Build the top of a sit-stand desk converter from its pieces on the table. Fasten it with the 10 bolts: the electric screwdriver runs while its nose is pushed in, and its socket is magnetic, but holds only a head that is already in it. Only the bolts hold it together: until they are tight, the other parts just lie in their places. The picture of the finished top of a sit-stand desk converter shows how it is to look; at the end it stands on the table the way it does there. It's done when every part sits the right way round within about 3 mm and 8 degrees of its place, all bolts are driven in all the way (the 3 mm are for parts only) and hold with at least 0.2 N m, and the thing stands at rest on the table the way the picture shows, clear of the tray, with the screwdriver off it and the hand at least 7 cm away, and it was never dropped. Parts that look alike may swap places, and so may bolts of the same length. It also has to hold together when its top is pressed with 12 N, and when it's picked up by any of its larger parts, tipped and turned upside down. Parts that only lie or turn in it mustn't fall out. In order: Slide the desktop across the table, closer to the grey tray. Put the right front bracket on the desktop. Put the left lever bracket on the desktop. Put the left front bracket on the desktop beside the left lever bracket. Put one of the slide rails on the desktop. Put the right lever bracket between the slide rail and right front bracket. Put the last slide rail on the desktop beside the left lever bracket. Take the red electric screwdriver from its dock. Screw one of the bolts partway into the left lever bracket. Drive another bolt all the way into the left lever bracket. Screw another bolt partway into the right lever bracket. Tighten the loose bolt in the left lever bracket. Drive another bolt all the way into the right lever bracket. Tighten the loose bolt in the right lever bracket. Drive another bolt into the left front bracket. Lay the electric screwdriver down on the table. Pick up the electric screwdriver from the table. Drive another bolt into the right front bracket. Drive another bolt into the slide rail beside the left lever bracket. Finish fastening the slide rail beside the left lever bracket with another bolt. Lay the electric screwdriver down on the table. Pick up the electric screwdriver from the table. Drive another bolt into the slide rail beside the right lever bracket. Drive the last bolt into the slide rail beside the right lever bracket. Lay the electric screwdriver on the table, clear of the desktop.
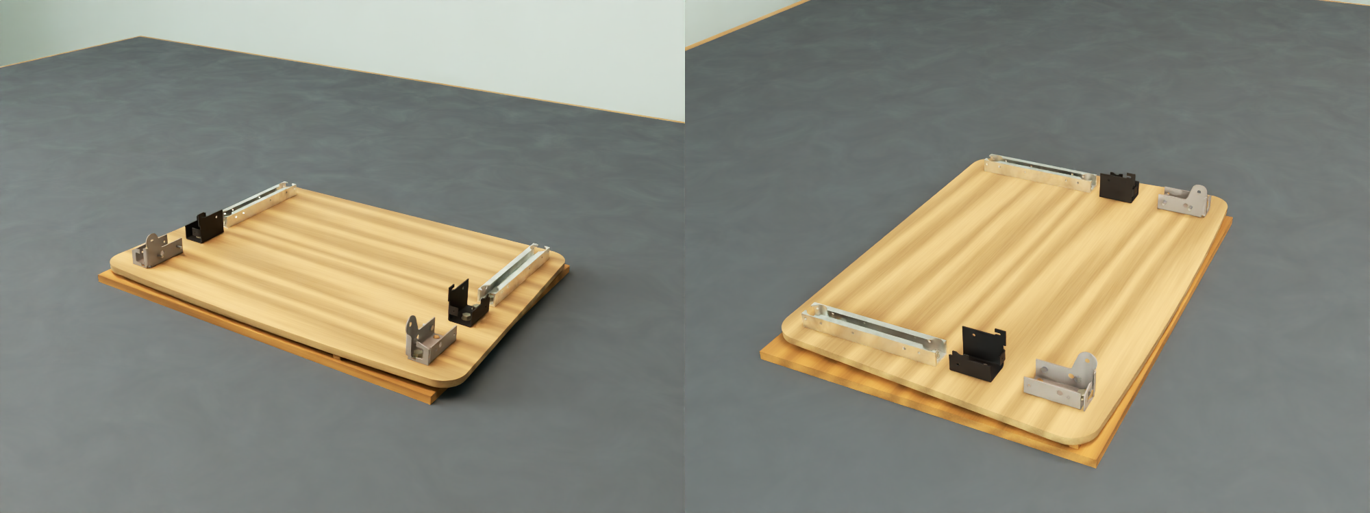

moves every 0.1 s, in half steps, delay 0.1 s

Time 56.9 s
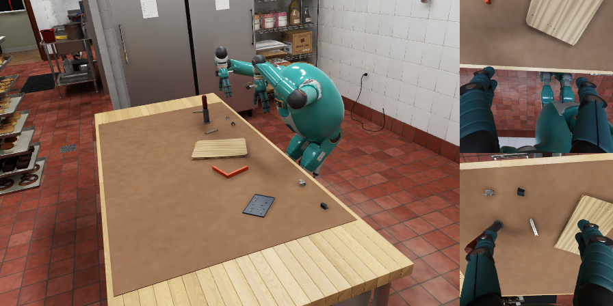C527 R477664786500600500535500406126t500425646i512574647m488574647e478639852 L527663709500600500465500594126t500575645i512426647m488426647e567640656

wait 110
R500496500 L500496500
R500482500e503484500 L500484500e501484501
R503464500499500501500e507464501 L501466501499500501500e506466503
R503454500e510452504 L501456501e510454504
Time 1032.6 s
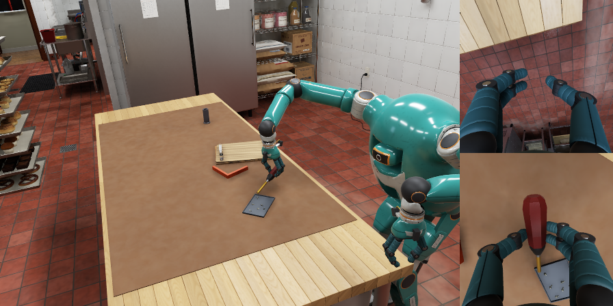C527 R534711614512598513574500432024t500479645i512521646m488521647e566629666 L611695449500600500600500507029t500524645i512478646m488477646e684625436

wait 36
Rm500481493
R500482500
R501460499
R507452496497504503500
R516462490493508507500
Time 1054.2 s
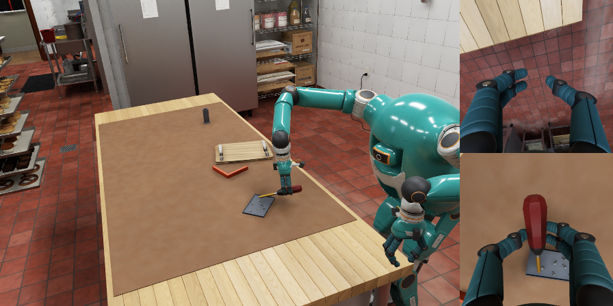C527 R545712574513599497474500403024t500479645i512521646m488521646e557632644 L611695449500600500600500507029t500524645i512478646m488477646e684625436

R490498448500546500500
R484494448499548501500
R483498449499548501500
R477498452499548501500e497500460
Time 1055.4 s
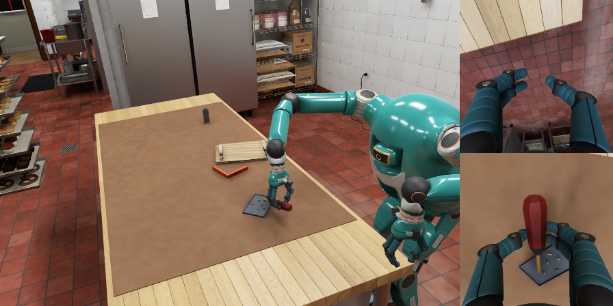C527 R536712551507599488414500449024t500479645i512521646m488521646e555634626 L611695449500600500600500507029t500524645i512478646m488477646e684625436

hold
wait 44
R496500504
R493500507
R492502511e500496503
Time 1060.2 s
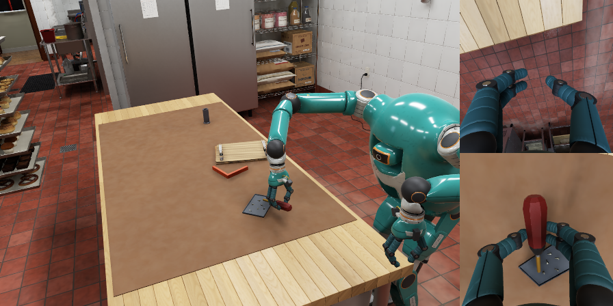C527 R535713551507599488414500449024t500479645i512521646m488521646e555635626 L611695449500600500600500507029t500524645i512478646m488477646e684625436

R490502513
R489504514
R489508511
R487506504
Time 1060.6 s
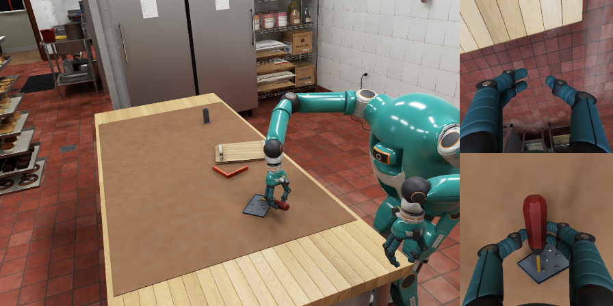C527 R532714554507599488414500449024t500479645i512521646m488521646e555635628 L611695449500600500600500507029t500524645i512478646m488477646e684625436

R489504497
R490502493
R490500493
R491498494
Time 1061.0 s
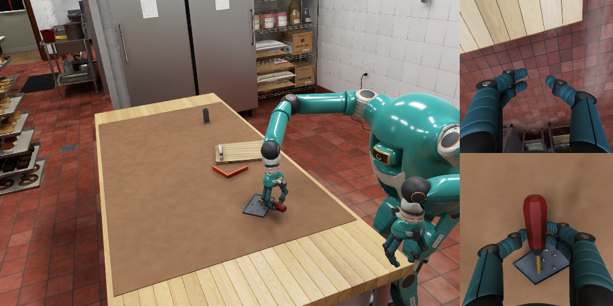C527 R530715553506599488414499449024t500479645i512521646m488521646e555636626 L611695449500600500600500507029t500524645i512478646m488477646e684625436

hold
R499500499
R500498500
R503494500
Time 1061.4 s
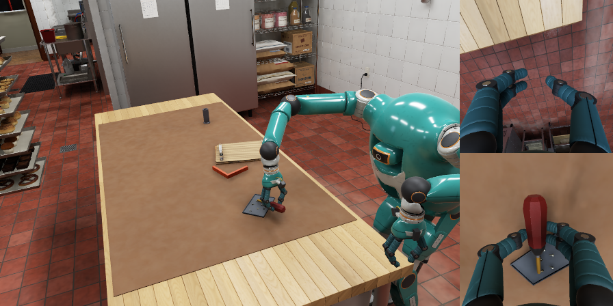C527 R529715553507599488414500449024t500479645i512521646m488521646e555636625 L611695449500600500600500507029t500524645i512478646m488477646e684625436

R503488500
R499482496
R493482487501506499500
R480488477501518499500
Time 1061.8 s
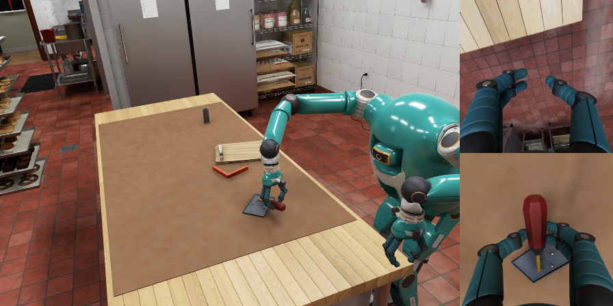C527 R529712552507599488413500451024t500479645i512521646m488521646e555635624 L611695449500600500600500507029t500524645i512478646m488477646e684625436

R470496470500528500500
R464498468500534500500
R464498468501534501500
R469498472501528501500
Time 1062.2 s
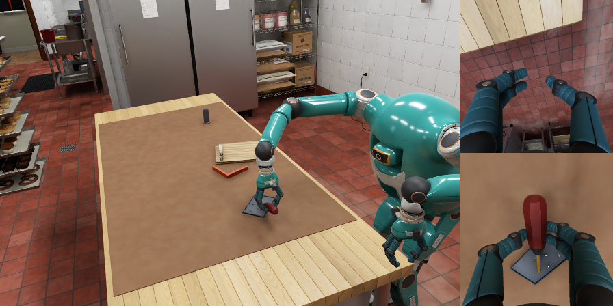C527 R522712545504599488404501472024t500479645i512521646m488521646e556637615 L611695449500600500600500507029t500524645i512478646m488477646e684625436

R476498476500522500500e504500465
R484498482500514500500
R491500489500508503500
R494496494
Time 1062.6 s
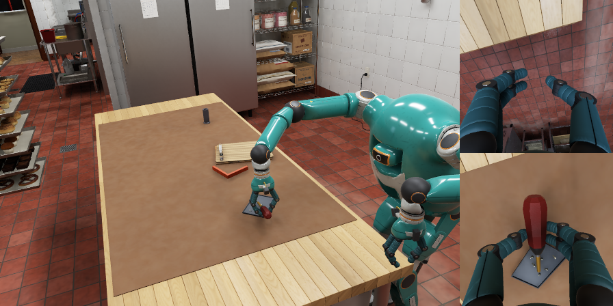C527 R518712541502599487401500484024t500479645i512521646m488521646e556638609 L611695449500600500600500507029t500524645i512478646m488477646e684625436

hold
hold
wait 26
Ri500482493
hold
